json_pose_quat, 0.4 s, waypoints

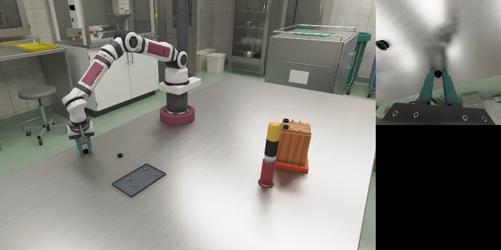R -68 -467 16, -31 20 -93, -54 -84 0, 19. Camera 745 -935 530, -53 73 -43, 81 59 0
{"arm": {"position": [-0.068, -0.467, 0.016], "rotation": [0.054, -0.942, 0.277, 0.182], "gripper": 0.019}}

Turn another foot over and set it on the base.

{"arm": {"position": [0.053, -0.407, 0.071], "rotation": [0.013, -0.980, 0.187, 0.064], "gripper": 0.000}}
